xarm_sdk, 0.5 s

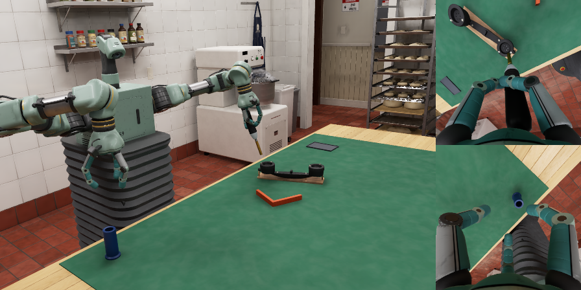R 451 -332 268, 0 0 -100, -100 -9 0, 70, tips 0 -43 145, 37 21 145, -37 21 146. L 401 437 243, 21 10 -97, -8 -99 -12, 32, tips 0 -10 136, -8 -18 141, -41 3 143. Base. Camera 1333 -895 671, -62 72 -30, 77 64 -5
right.set_servo_cartesian([451.1, -331.8, 268.0, 179.8, -0.1, -84.9])
right.set_gripper_position(419)
right.move_thumb(0.0, -43.1, 145.3)
right.move_index(37.5, 21.4, 145.5)
right.move_middle(-37.2, 21.4, 145.7)
left.set_servo_cartesian([400.6, 437.0, 243.4, -173.2, -11.7, -5.8])
left.set_gripper_position(190)
left.move_thumb(0.0, -10.4, 135.7)
left.move_index(-8.4, -18.0, 141.0)
left.move_middle(-41.2, 2.9, 143.4)
base.move(0.0, 0.0, 0.0)

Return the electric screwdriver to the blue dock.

right.set_servo_cartesian([451.0, -331.6, 268.2, 179.8, 0.0, -84.9])
right.move_thumb(0.0, -43.3, 145.3)
right.move_index(37.3, 21.4, 145.5)
right.move_middle(-37.1, 21.5, 145.8)
left.set_servo_cartesian([402.5, 372.8, 270.7, -174.4, -7.9, -6.9])
left.set_gripper_position(100)
left.move_thumb(0.0, -17.4, 130.2)
left.move_index(-26.9, 15.4, 114.4)
left.move_middle(2.6, 1.1, 127.6)
base.move(0.0, -0.2, 0.0)
